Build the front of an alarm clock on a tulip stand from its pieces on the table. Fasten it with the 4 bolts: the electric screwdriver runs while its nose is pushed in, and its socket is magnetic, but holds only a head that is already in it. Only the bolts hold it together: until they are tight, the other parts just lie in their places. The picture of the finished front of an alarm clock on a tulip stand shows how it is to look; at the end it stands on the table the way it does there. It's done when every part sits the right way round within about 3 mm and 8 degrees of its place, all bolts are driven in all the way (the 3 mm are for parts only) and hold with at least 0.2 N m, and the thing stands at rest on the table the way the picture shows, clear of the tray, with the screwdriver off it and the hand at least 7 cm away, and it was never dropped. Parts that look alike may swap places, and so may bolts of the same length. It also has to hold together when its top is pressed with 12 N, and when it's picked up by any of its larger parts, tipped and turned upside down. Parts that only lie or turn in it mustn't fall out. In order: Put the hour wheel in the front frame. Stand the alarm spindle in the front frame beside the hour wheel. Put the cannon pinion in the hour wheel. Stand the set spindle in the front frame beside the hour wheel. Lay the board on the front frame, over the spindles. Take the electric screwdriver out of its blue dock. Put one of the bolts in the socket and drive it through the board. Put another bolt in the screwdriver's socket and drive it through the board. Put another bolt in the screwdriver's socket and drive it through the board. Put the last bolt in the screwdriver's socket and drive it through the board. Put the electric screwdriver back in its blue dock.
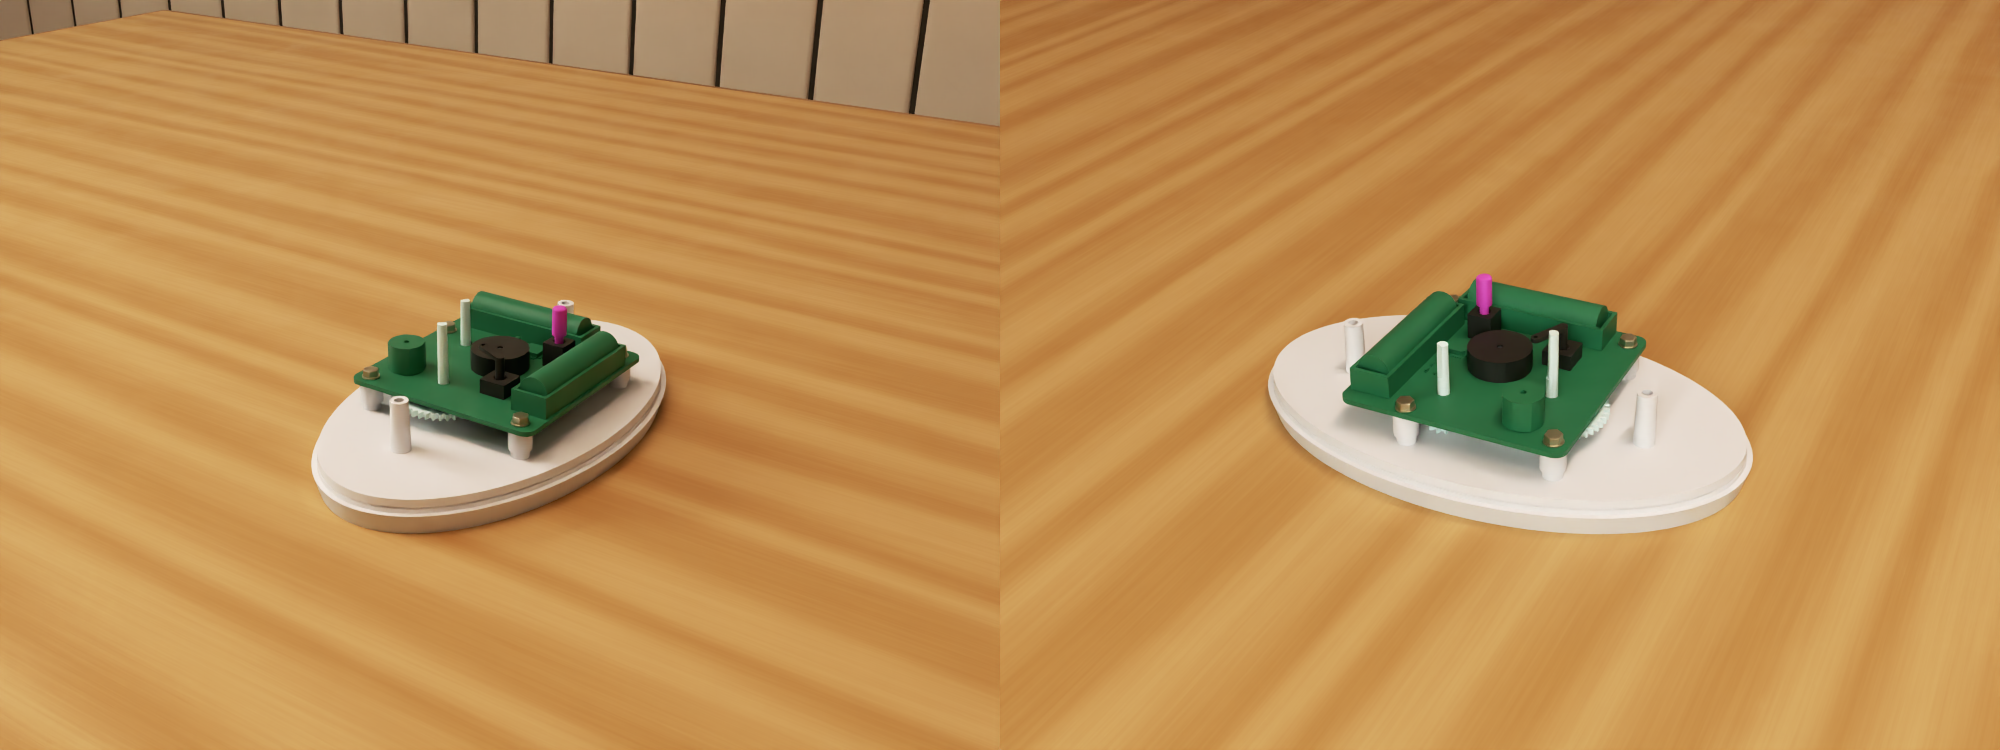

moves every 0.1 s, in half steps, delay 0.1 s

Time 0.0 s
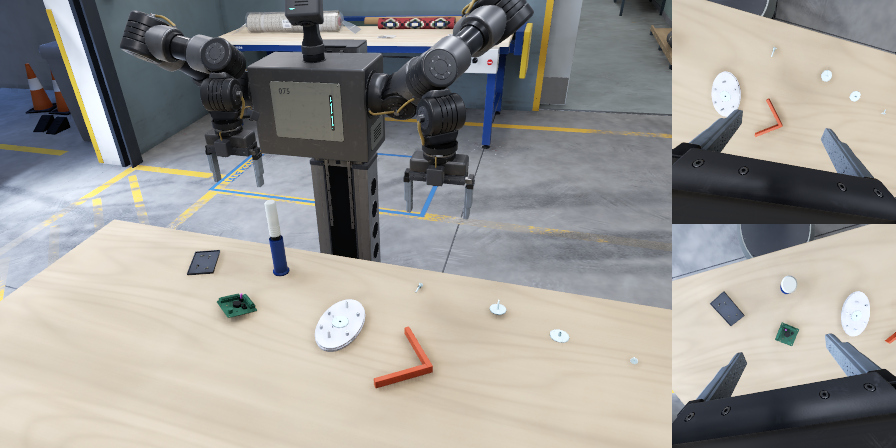C531 R434635528500600500593500464110e386554566 L548639483500600500593500464110e585549530

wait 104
R502500500 L502500502 B500500504
R506500497500498500500e510490503 L509500505500498500500 B500500510
R515500494500496500500e525480505 L521500509500496500500 B500500518
R523498491500494500500e535472508 L532500514500494500500 B500500526
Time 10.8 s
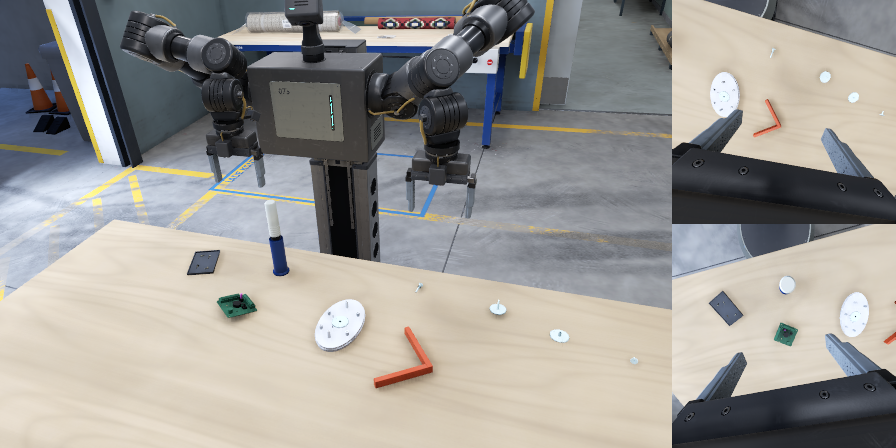C531 R436635526500600500594500466110e390552564 L551639485500600500594500467110e589549534

R529498489500494500500e539474508 L538500516500494500500 B500500533
R527498490500494500500e539476507 L536500517500492500500 B500500540
R526500493500492500500e537480508 L531500518500492500500 B500500546
R524500493498492500500e534482507 L528498519500494500500 B500500552
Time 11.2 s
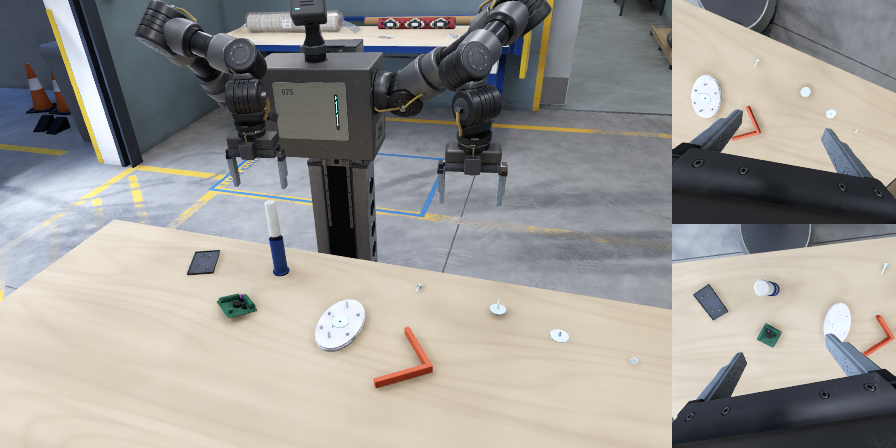C531 R453635520500600500598500481110e406547555 L573639497500600500598500482110e605550551

R522500494500494500500e532486508 L528500522500494500500 B500500558
R522498497500496500500 L525500521500494500500 B500500563
R522498498500496500500e525490509 L522500520500496500500 B500500567
R520498499500494500500 L519498519500496500500 B500500572
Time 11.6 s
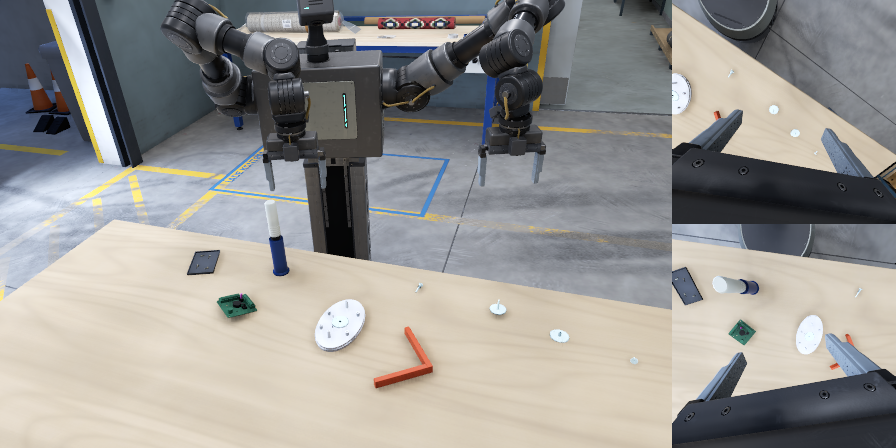C531 R478635515500600500600500503110e427545544 L600639519500600500600500504110e621552580

R516500501e522490511 L516498520500496500500 B500500577
R516500502498496499500 L513500520500496500500 B500500578
R514498502 L510500516500496500500 B500500580
R510500502500496500500e512496509 L507498516 B500500584
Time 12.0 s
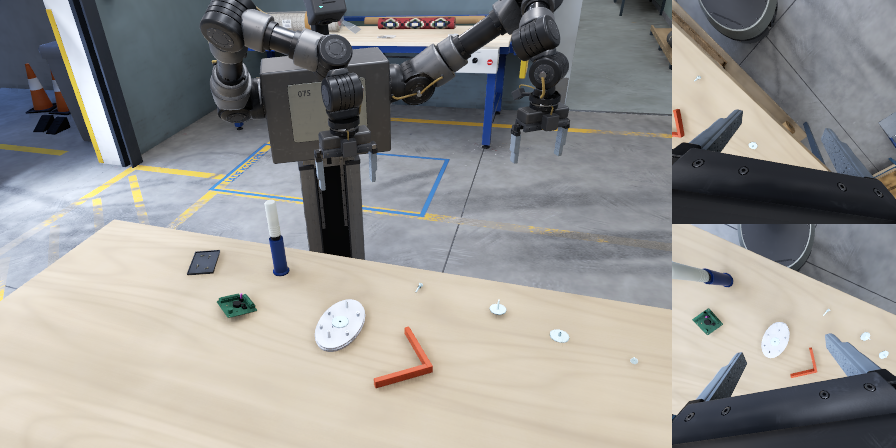C531 R508635517500600500596500529110e452543535 L625639552499600500596501529110e631553617

R507500503 L505498513501498498500 B500500585
R505500503500498500500 L503498511 B500500585
R502498504 L501500506500498500500 B500500585
B500500584
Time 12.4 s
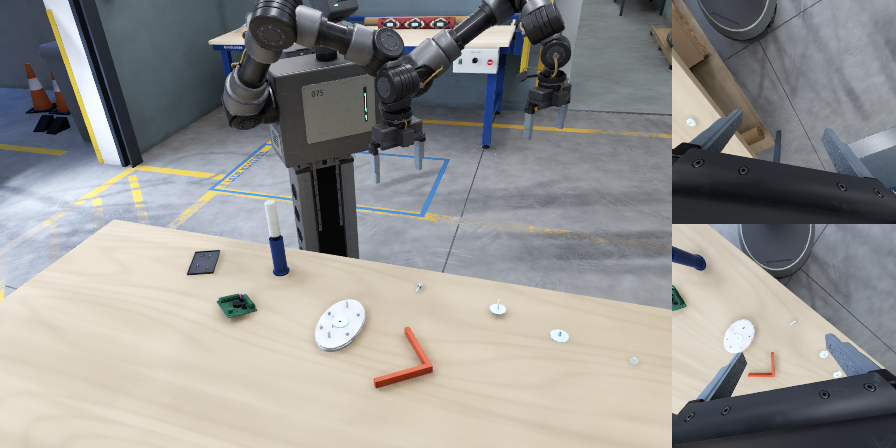C531 R537635527500600500585500553110e478543531 L640639592500600500584500554110e629554656

L497498497 B500500583
R494500497 L497498494 B500500580
R493500496500502500500 L499500490500502500500 B500500576
R491500492 L497500484500504500500 B500500574
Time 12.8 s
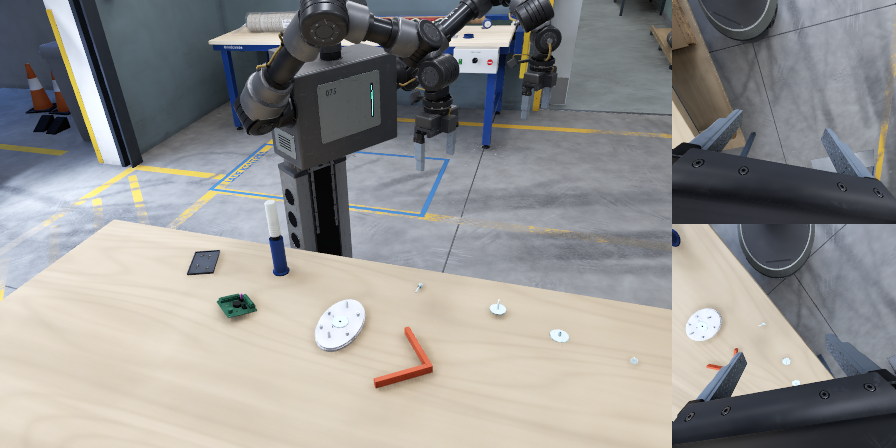C531 R560635543500600500569500572110e502543532 L645639630499600500569501573110e619554689

R490500490500504500500 L498498484 B500500569
R488500489e491506479 L500498481500504500500 B500500564
R487500487500504500500 L502498476 B500500559
R488500486500504500500e493510474 L504500473500504500500 B500500553
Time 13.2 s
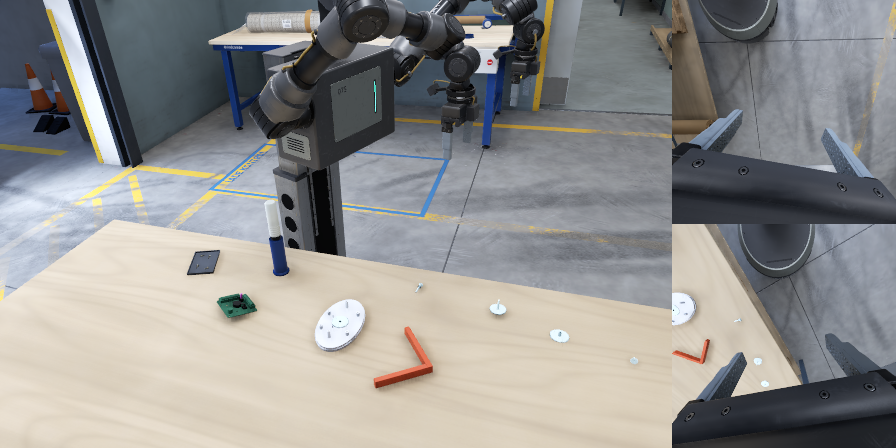C531 R575635558500600500555500584110e520544534 L642639659499600500555501584110e606553710

R487500482500506500500 L506500471500506500500 B500500547
R485500480500506500500e493512468 L506500469502506499500 B500500541
R486500480500506500500 L507498467499506498500 B500500533
R486500477500506500500e497516463 L506498464499506498500 B500500527
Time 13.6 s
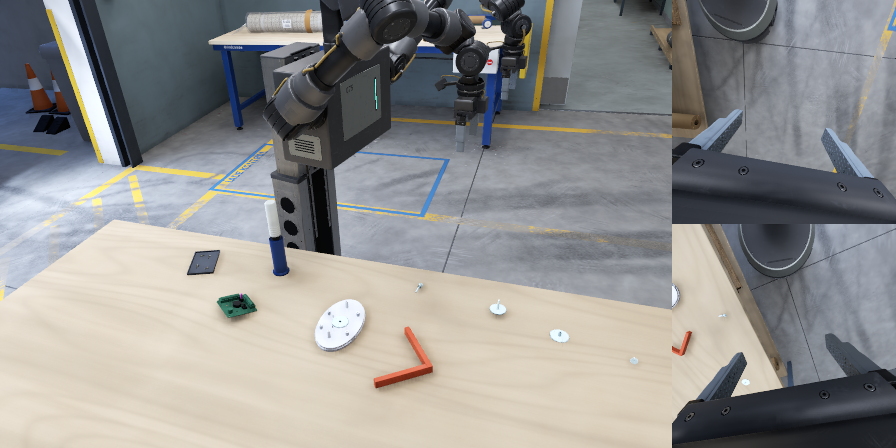C531 R581635566500600500547500588110e531546533 L638639674500600500546500589110e597551719

R484500478500506500500e498520461 L507498464500506500500 B500500520
R485500477500506500500e498522459 L510500464500506500500 B500500513
R485500475500508500500e497522461 L512500463500508500500 B501500505
R485500477500508500500e498520463 L511498464500508500500 B507500500
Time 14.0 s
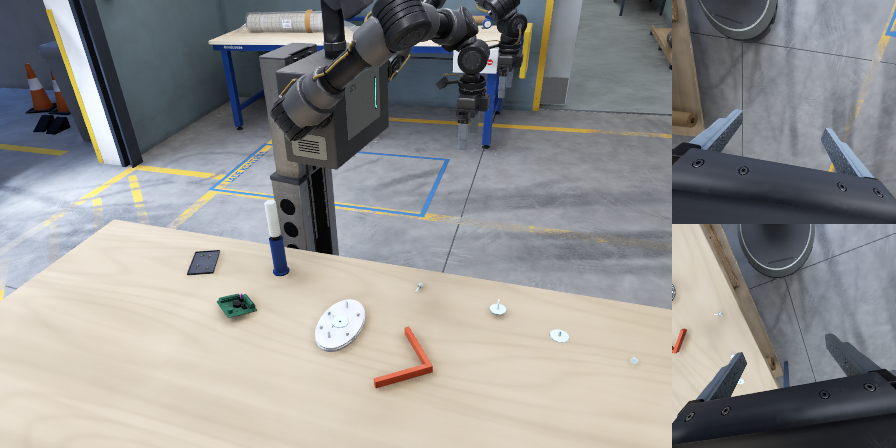C531 R582635567500600500546500589110e535550527 L638639675500600500545500589110e596550717

R488502480 L508500469500506500500 B520500499
R496502485e499512482 L508502477 B534500500
R506504490501502502500e506520484 L511506487 B546500500
B554500499
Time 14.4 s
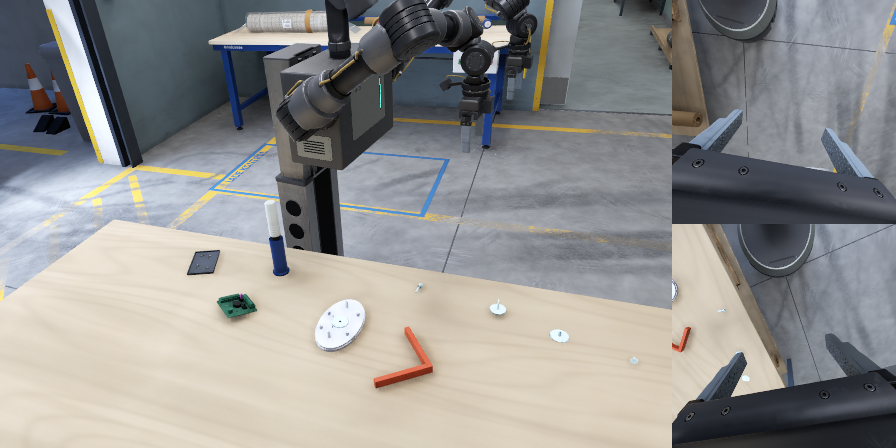C531 R588635559501600500549500587110e546553515 L647639665500600500548500587110e609549707

R504502499e497494503 L505502496 B561500499
Re500500500 L500498500 B561500500
B559500500
B552500500
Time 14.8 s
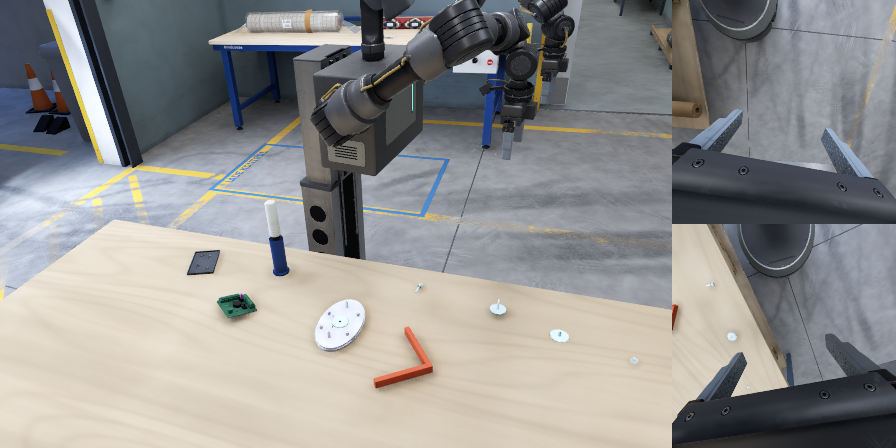C531 R611635546500600500549500587110e569554502 L671639652500600500548500587110e632549695

B544500500
B531500500
B517500500
Re495492504 L492496502 B505500498
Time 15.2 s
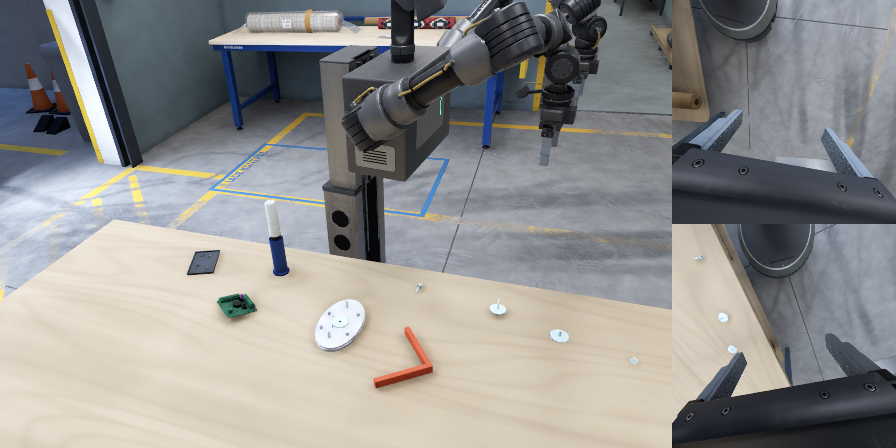C531 R626636537500600500549500587110e581554496 L686640643499600500549500587110e644549687

R488494501 L493496498499502498500 B500500492
R485496492499504498500 L498496484500504500500 B499500484
R488502479500506500500 L507500467500506500500 B500500475
R486504469500508500500 L513502452500508500500 B500500466
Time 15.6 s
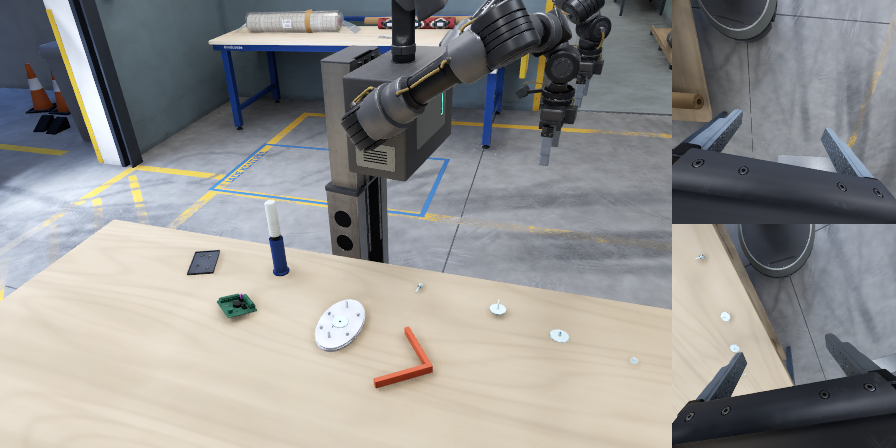C531 R622635534501600499553500584110e574553492 L687639637500600499553501585110e649549679

R482502470502508499500 L511500450500508500500 B500500459
R475498477502508499500 L503498456500508500500 B500500451
R473498481500508500500 L497496460500508500500 B500500444
R476498480498506501500 L498498461500508500500 B499500437
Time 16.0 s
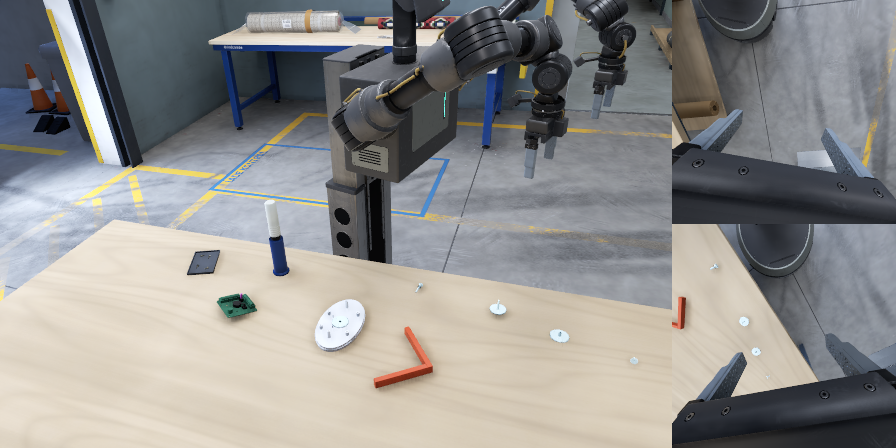C531 R608635518501600500568500573110e553553482 L691639607500600500568501574110e660548654

R479500481500506500500 L500500464500506500500 B500500433
R482500487500506500500 L499500469499504498500 B500500429
R485500491500506500500 L495500473499504498500 B500500424
R483500493 L491498477500504500500 B500500421
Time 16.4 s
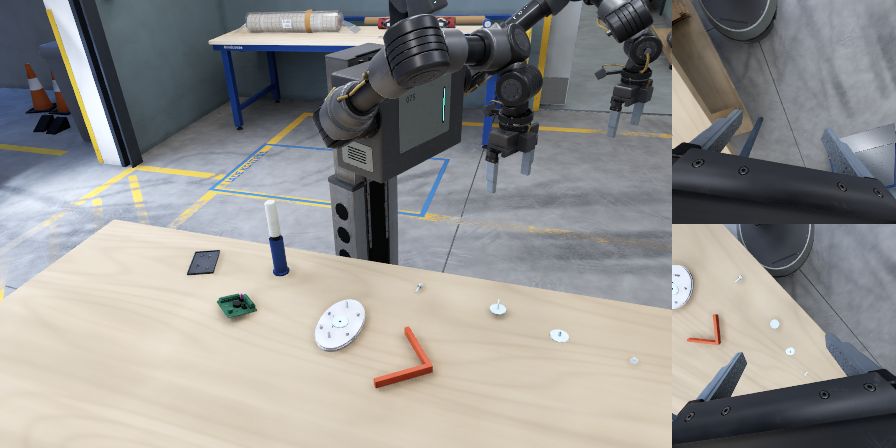C531 R584635502500600499584500554110e523553479 L687639567500600500584500555110e667547620

R483498495500504500500 L491498482500504500500 B500500419
R488500495 L494498484500504500500 B500500417
R491500497 L496500490 B500500417
B500500418
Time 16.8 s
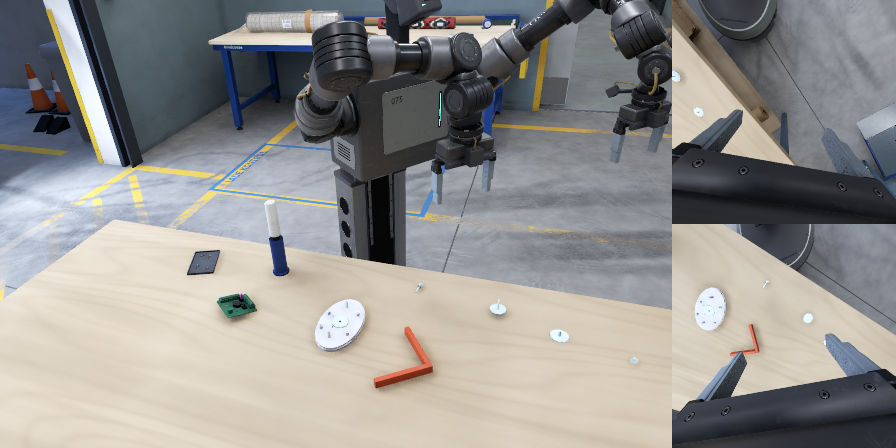C531 R555635491500600499596500529110e490554484 L671639527499600500595501530110e665547583

B500500419
R502498504 L502498504 B500500420
R505498503 L503498506 B500500424
R509500500500498500500 L508500511500498500500 B500500429
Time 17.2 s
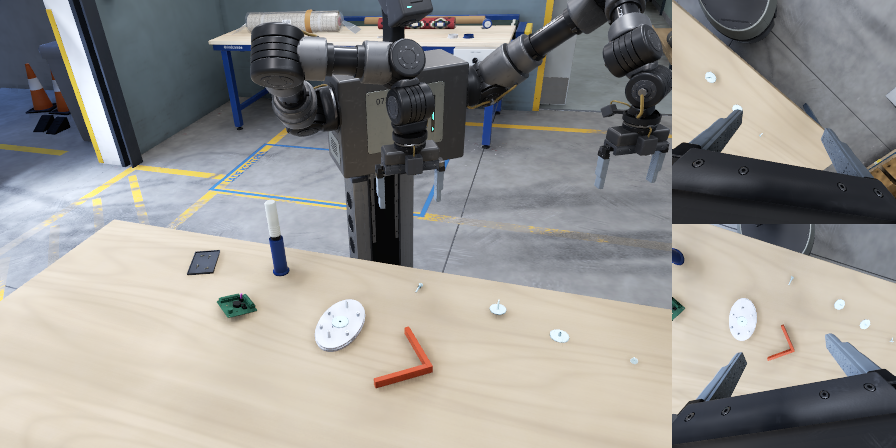C531 R527635489500600499600500506110e464554498 L649639496499600500600501506110e657547553

R513500499 L513500515500496500500 B500500432
R517500500500496500500 L517500517500496500500 B500500438
R520498498500494500500 L521500519498496499500 B500500445
R524500496500494500500 L526500519498494499500 B500500452
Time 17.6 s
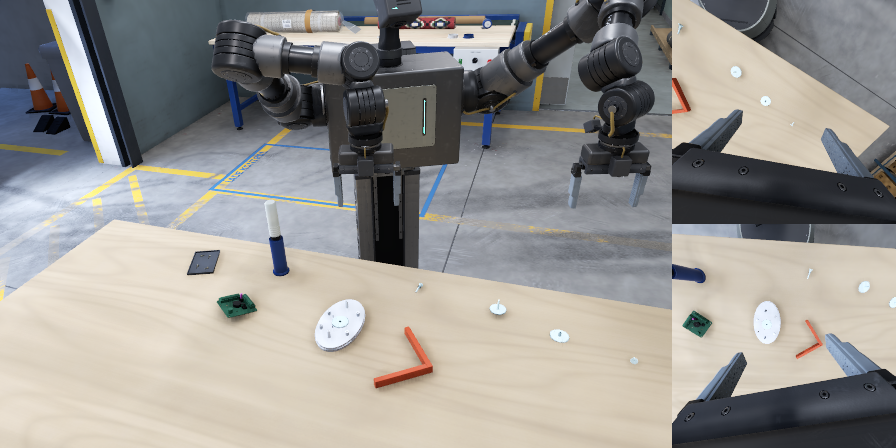C531 R507635492500600500599500488110e448554512 L628639478500600500599500489110e648547533

R526500496500494500500 L530500521500492500500 B500500460
R527500495500494500500 L532500522500492500500 B500500467
R529500495500492500500 L535500524500494500500 B500500476
R529500494500492500500 L535500525500494500500 B500500484
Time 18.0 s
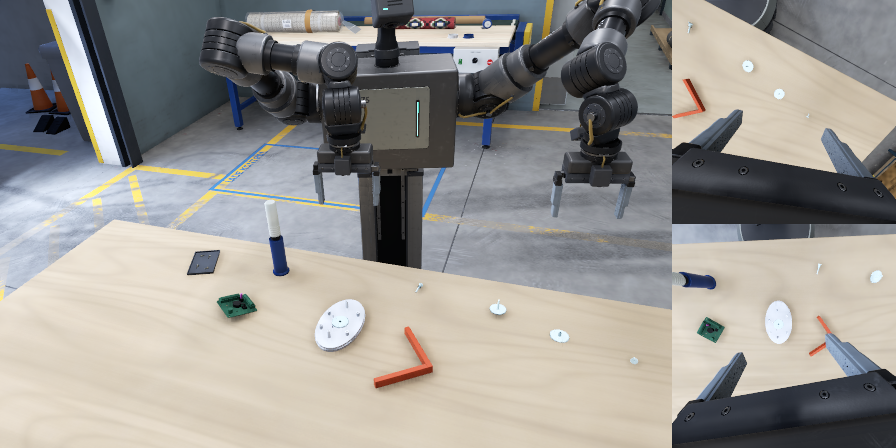C531 R500635494500600500598500481110e444554519 L620639471500600500598500482110e646548526

R533498492500492500500 L537500527500492500500
R531498491500492500500 L536500524500492500500
R527500493 L532500521500492500500
R517500496500496500500 L521500514
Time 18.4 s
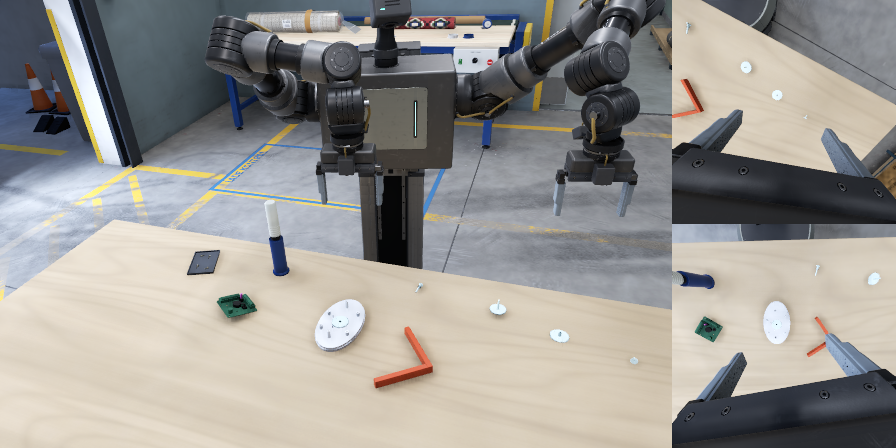C531 R503635493500600500599500485110e448553519 L623639474500600500599500485110e649548528

R506500499
R500500500 L500498504
L500498502
hold
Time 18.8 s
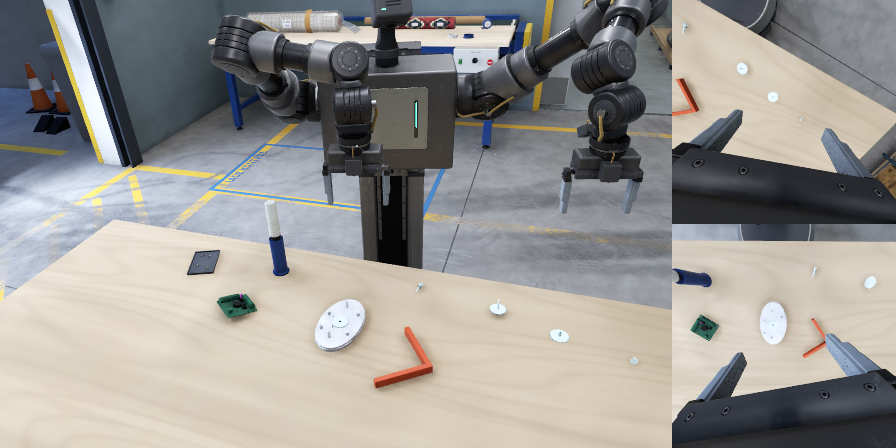C531 R506635492500600500599500486110e450554519 L626639476500600500599500487110e652549531

hold
L500500500
hold
hold
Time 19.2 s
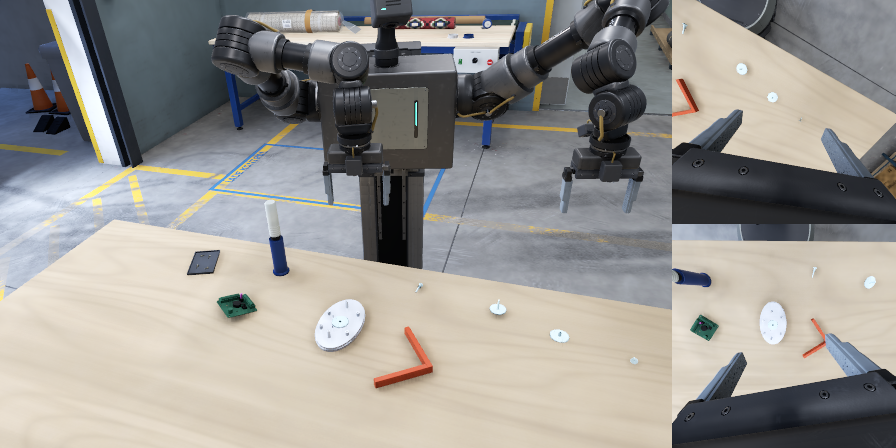C531 R506635492500600500599500486110e450554518 L627639476500600500599500487110e652549531

hold
hold
hold
hold
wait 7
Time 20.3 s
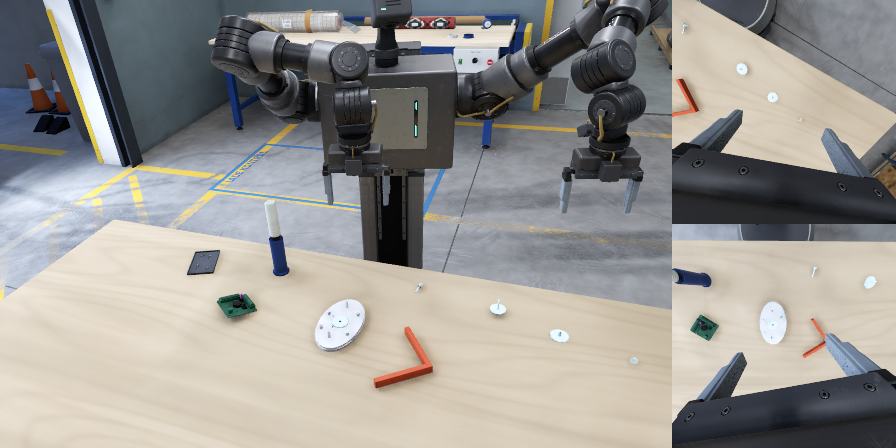C531 R506635492500600500599500486110e450554519 L626639476500600500599500487110e652549531

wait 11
L504500502
L512498503498498500500
L521498506
L529496507498496502500
L539498512496496502500e521502528
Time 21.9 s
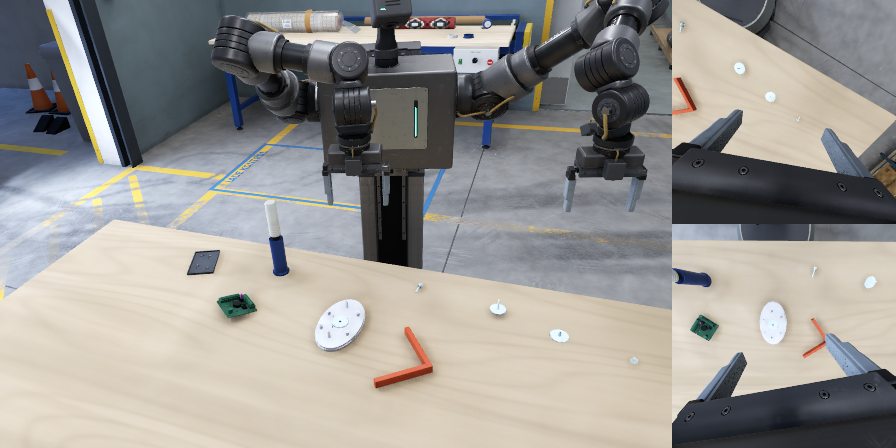C531 R506635492500600500599500486110e450554519 L630639477499600499599500488110e655549533

L547498515496494502500
L552500520496494502500
L558502524496492502500e537512546
L561508529494494503500e539512550
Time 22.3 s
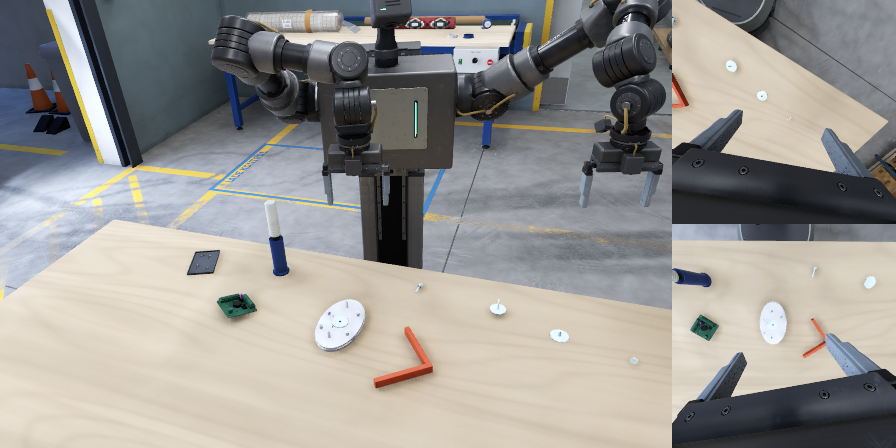C531 R506635492500600500599500486110e450554519 L641639481498600495600502493110e661551542

L563514533493494505500
L560522537495494506500e546530557
L556532542497494508500
L550538542497496510500e544544555
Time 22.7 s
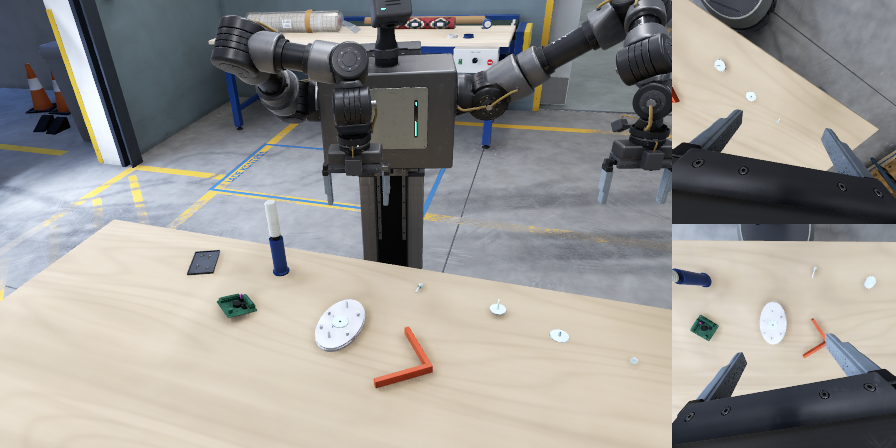C531 R506635492500600500599500486110e450554519 L653643488493599491600506497110e671558554

L540548542497498512500
L530558543497502512500
L516566542499504514500
L500574536499508514500e539578534
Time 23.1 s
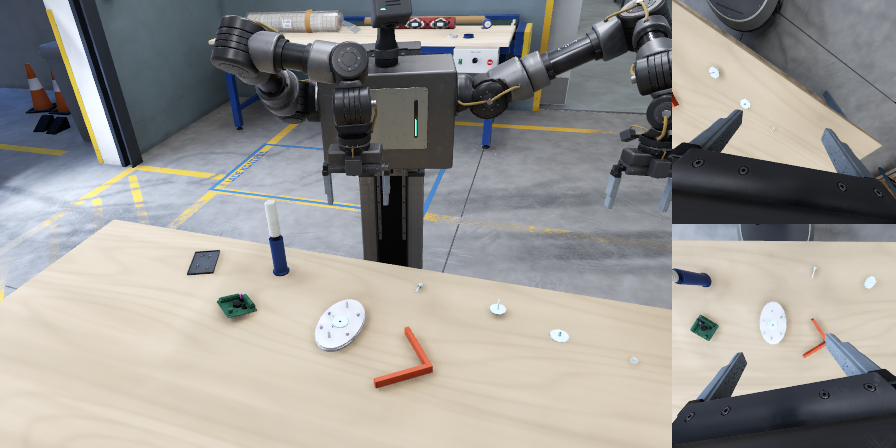C531 R506635492500600500599500486110e450554518 L660655497484598489599516496110e681570564

L483578530498512516500e536586524
L467582525498516516500e531592513
L454582517498520516500e524592501
L439580510498526516500e515594488
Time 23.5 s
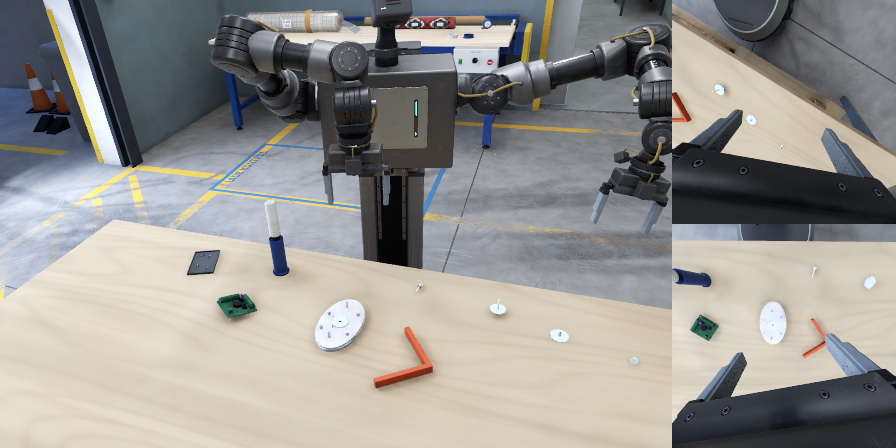C531 R506635492500600500599500486110e450553518 L654672502471595490595527485110e687589567

L423574504496530516500e509592475
L416566499497534514500
L406556492495538513500
L404554494495540510500e490570443
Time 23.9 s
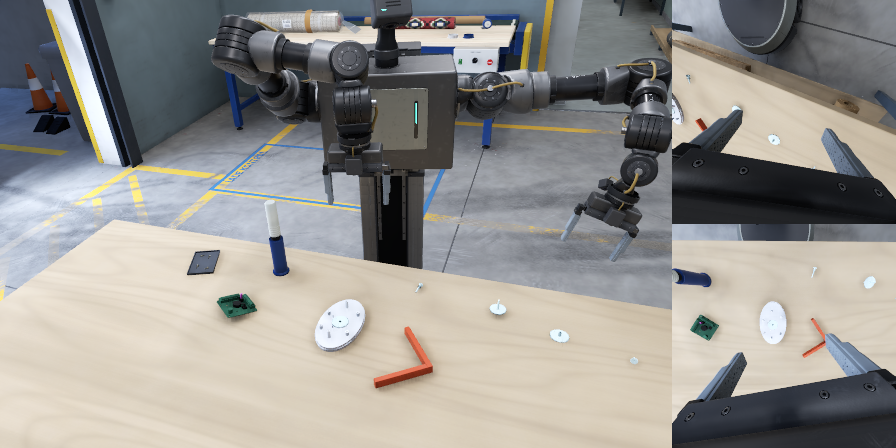C531 R506635493500600500599500486110e450554519 L637686502460591496585536462110e688607560

L405542490491542507500e483558436
Re500502500 L407532488489544505500e478542427
L413526489490546501500e474532423
L415516489488552497500e467520414
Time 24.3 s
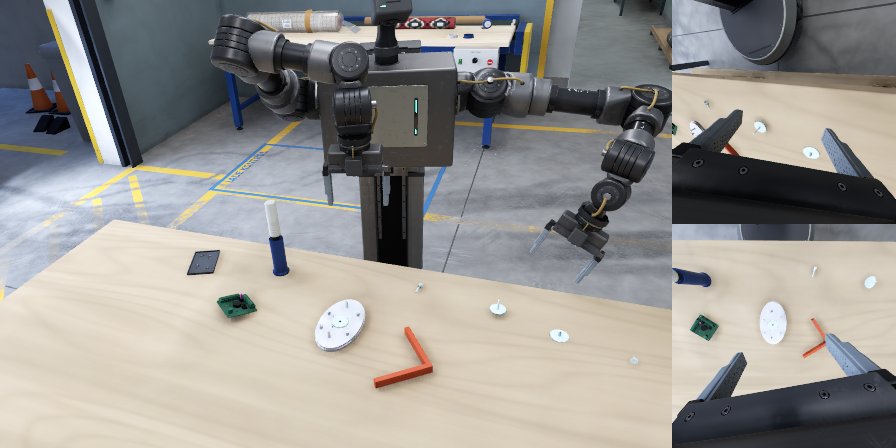C531 R506636493500600500599500486110e450554518 L618694500456590503568536436110e684617546

L425506488487552495500e463502414
L439506489487546493500e462492422
L451502489487544491500e460484425
L463498488487544487500e459474429
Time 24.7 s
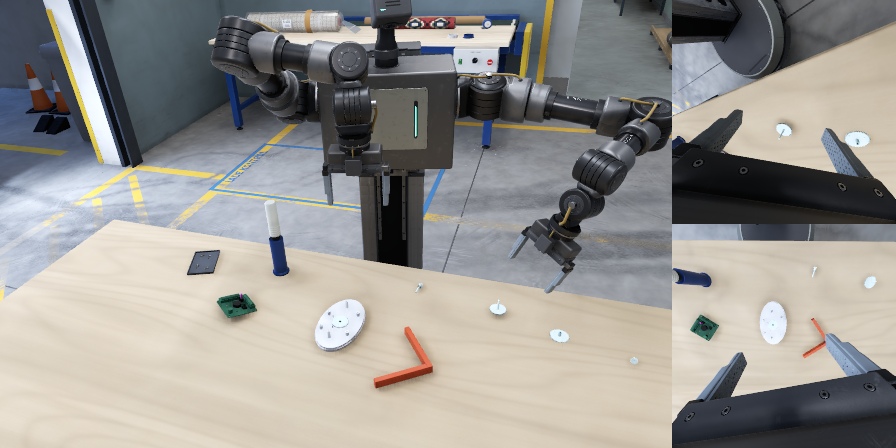C531 R506635492500600500599500486110e450553518 L605695497464593509543525413110e676616529

L473496485488542485500e459466433
Re500500502 L484492484488538485500e460462443
L492486483488536485500e461456452
L498488484488534483500e462452456
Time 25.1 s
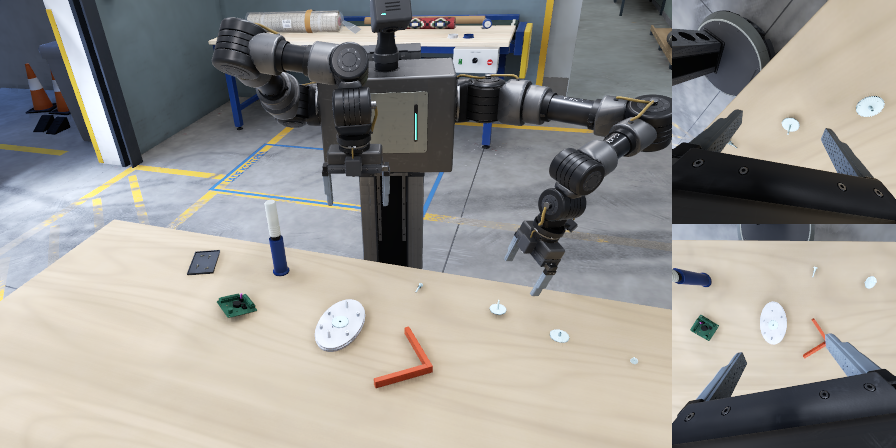C531 R506635492500600500599500486110e450553519 L601693494477597509518513403110e667608517

L506492485488530481500e464456462
Re500504502 L510486483490526483500e469458471
L512480483492522485500e472456477
L514484485492520485500e474460479
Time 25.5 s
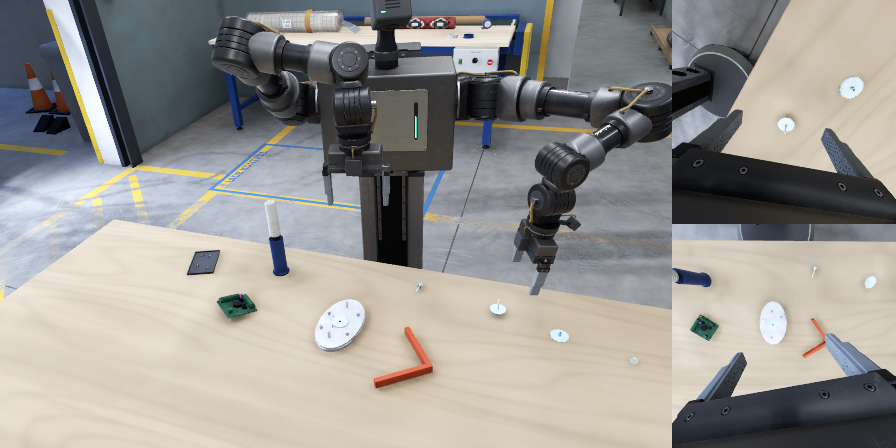C531 R506635492500600500599500486110e450553519 L602691491490599505500505400110e661599510

L513488487493516487500e478468484
L511488487493512489500
L509492491495510491500e485476490
L509494495497508494500
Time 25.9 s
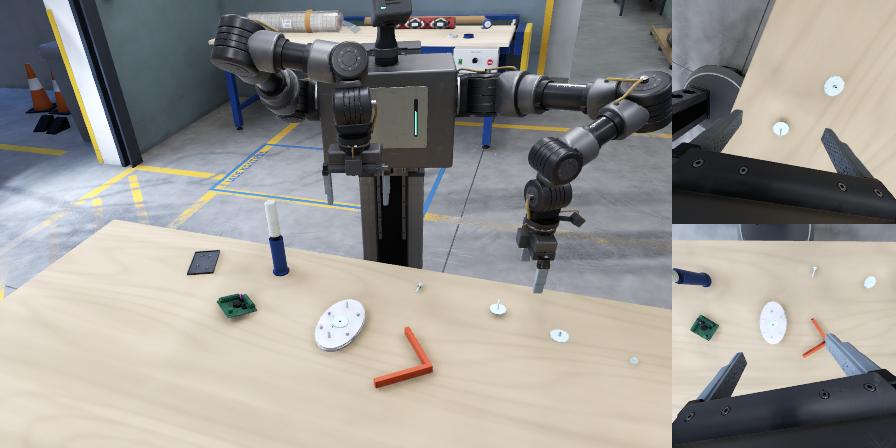C531 R506635492500600500599500486110e450553518 L605689488498600501490501401110e657593508

L504494496498504496500
hold
hold
hold
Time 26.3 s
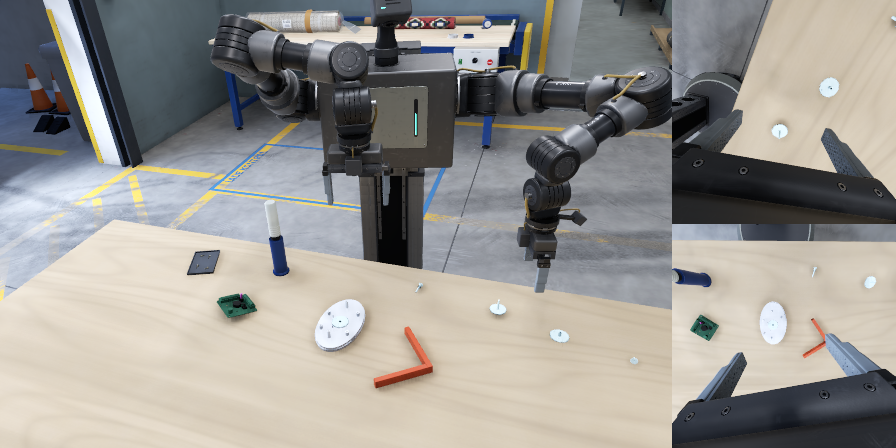C531 R506635492500600500599500486110e450553518 L606688488500600500488500401110e656592507

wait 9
L501506492500502500460
L505518476500506500500
L508530459500510500500
L510540447500514500500
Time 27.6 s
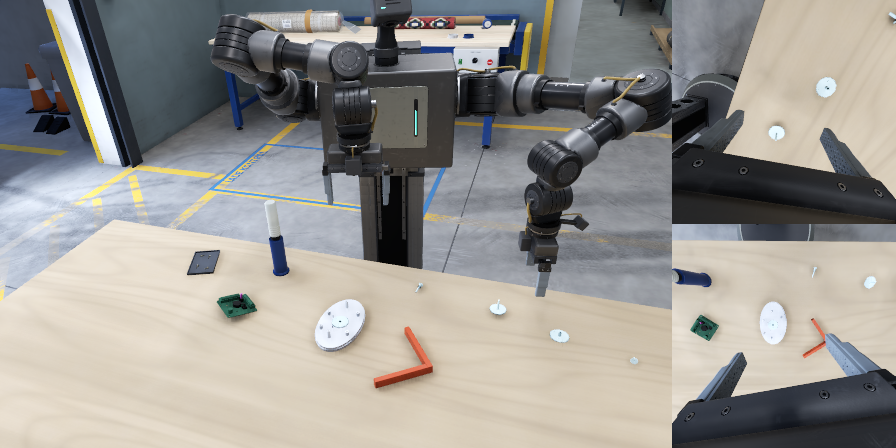C531 R506635493500600500599500486110e450553518 L606691483500600501484501401092e655594506

L510546441498516500500
L511550437498516500500
L510548445498514500500e484540484
L507544456498510500500
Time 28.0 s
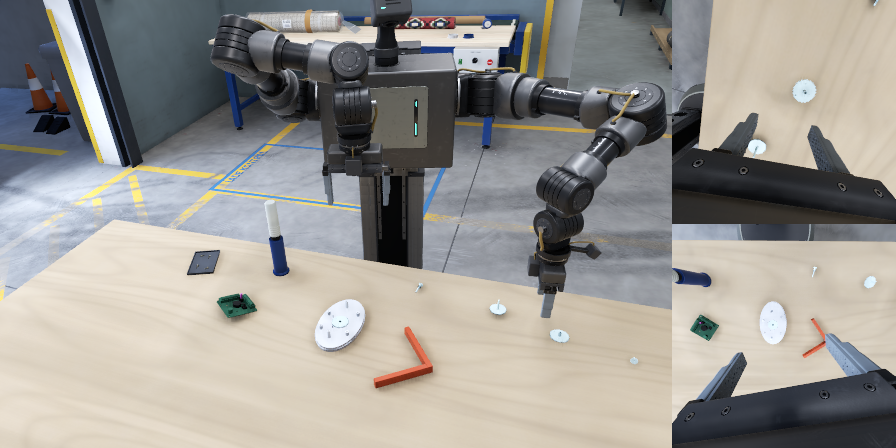C531 R506635492500600500599500486110e450553519 L608701471500600500474500404070e651601502

L505538470500508500500
L504528484
L501520494
L500510498498500500500
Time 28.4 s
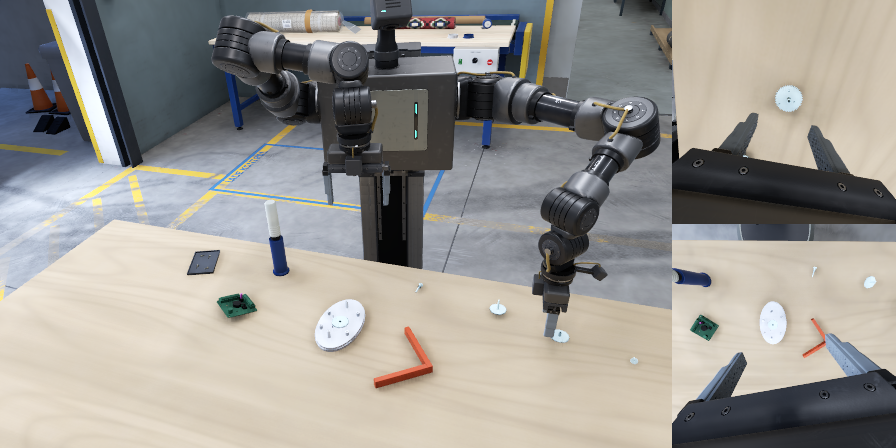C531 R506635492500600500599500486110e450554519 L609708467500600501470501405070e649606500

L500504498
L500502500
hold
hold
hold
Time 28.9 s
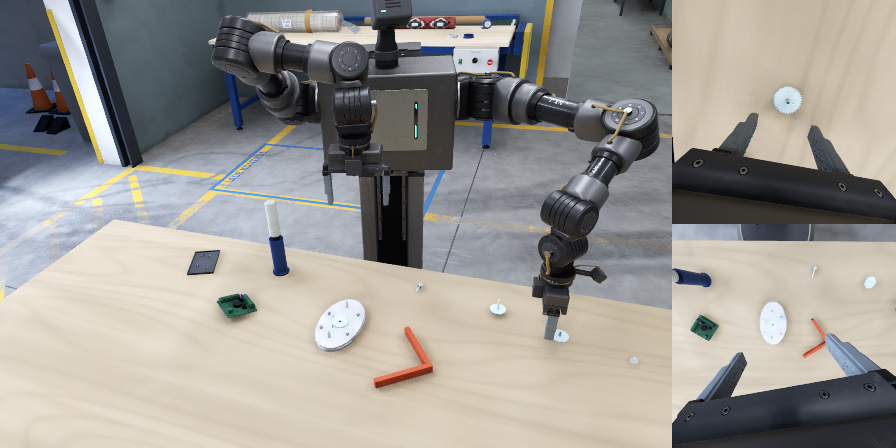C531 R506635492500600500599500486110e450554519 L609709467500600500470500405070e649606500

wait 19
L500500500500500500460
L508502499500500500460
L517506496500500500460
L525510495500500500466
L527512495
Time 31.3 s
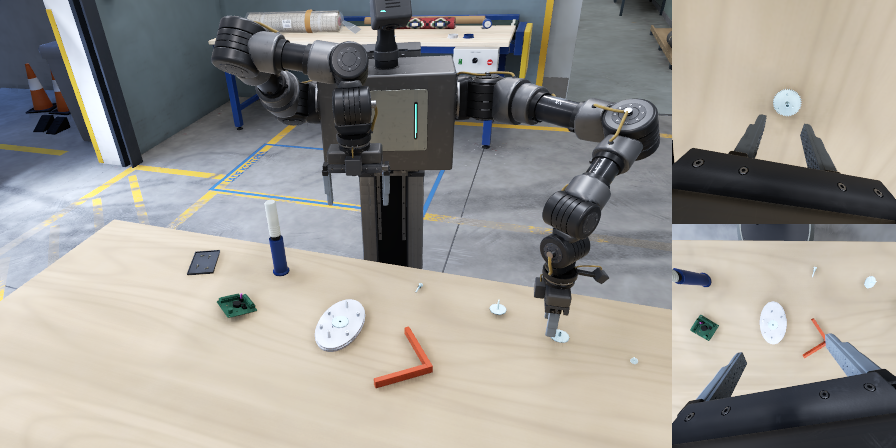C531 R506635492500600500599500486110e450554519 L611709466500600500470500405034e650607501

L523514494
L517516496
L510514497
L504512498
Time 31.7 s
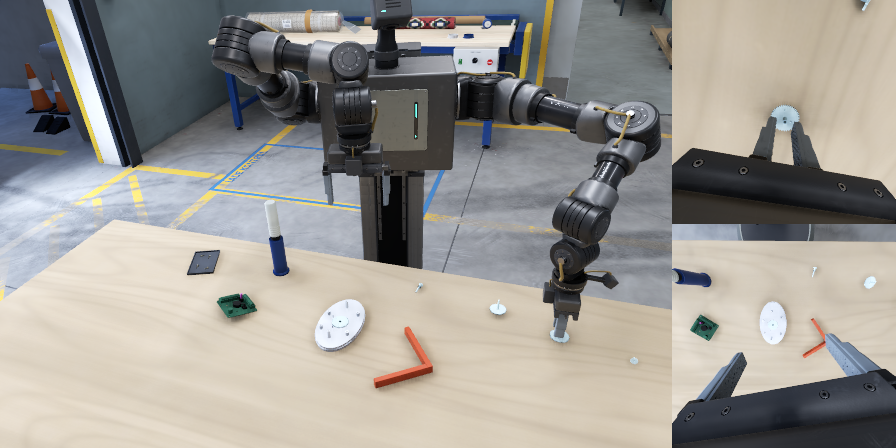C531 R506635492500600500599500486110e450554519 L616713465500600500470500405022e651609501

L500508500
L500504500
hold
L500500500
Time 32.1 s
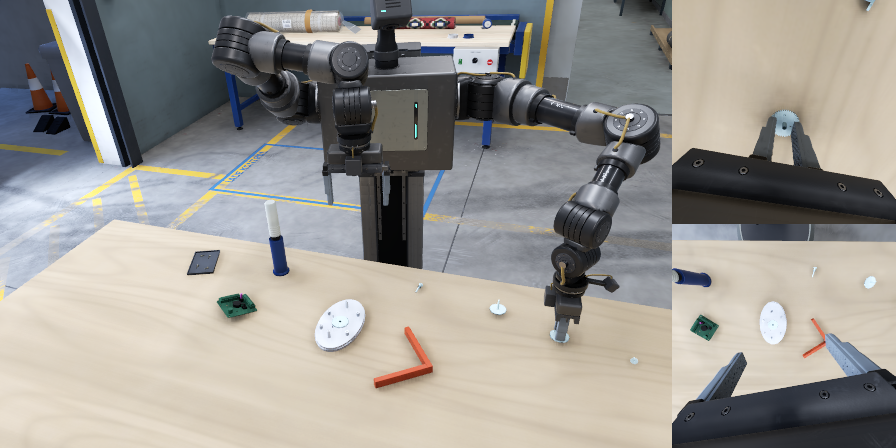C531 R506635492500600500599500486110e450554519 L616714465500600500470500405022e651609501

L498500500500500500478
hold
hold
hold
hold
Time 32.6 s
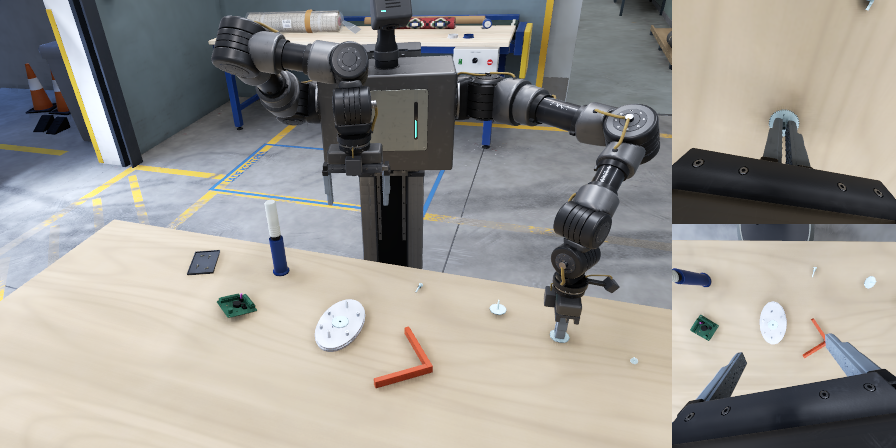C531 R506635492500600500599500486110e450554519 L616714465500600500470500405005e651609501

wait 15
R500502500500502498460 L500496502
R502512498499512488460e473500505 L500484502
R504522498499524474460 L496470502500502502500
R506532497500534462460 L482458502501508508500
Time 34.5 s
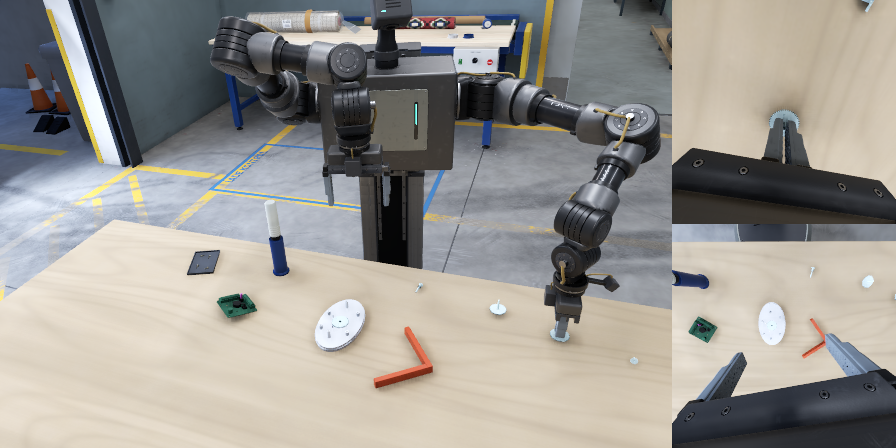C531 R506637492506600499598494481099e444555519 L616712465500600500470500405005e652608502

R507540495503542454469e392576492 L463454506501514514500
R507544493508546449500 L436456511501522526500
R509542495512546447500 L417460519500532536500e518490516
R510540497514544445500 L403462522497538544500
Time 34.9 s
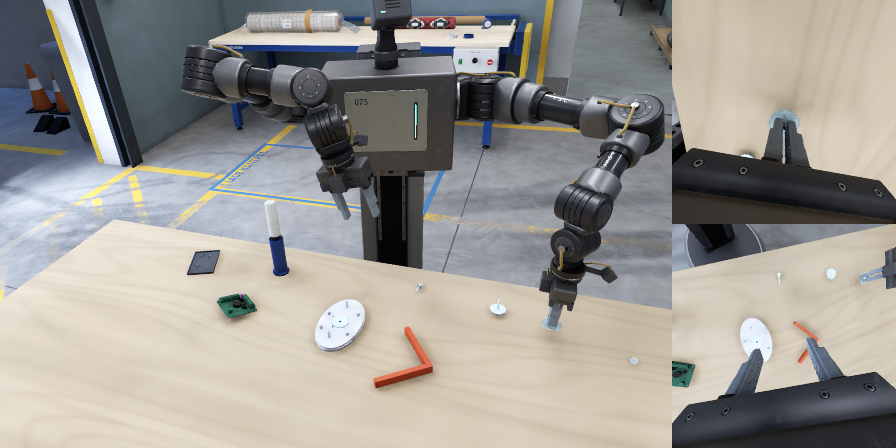C531 R508645491537593496581466453061e423573518 L607703467487599501459495409005e655605505

R508540497518544444500 L395464525495540550500
R507540495522540444500 L391464525492540551500
R507540493526538442500 L389464526488540551500e513520509
R507538495528534443500 L391464525484538553500
